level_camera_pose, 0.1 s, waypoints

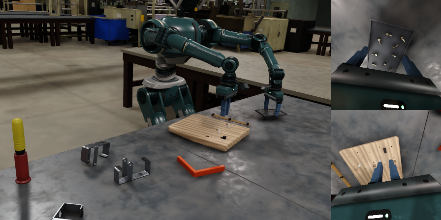R 279 443 1284, 0 100 -1, -59 -1 -81, 19. L 622 552 1673, 1 100 -1, -26 1 97, 96. Base. Camera 1353, 2 33 94, 100 -5 0
R570611571500600499441499419019 L656638668501600499474501597096 B500500500

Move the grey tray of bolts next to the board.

L638636676500600500473500596086
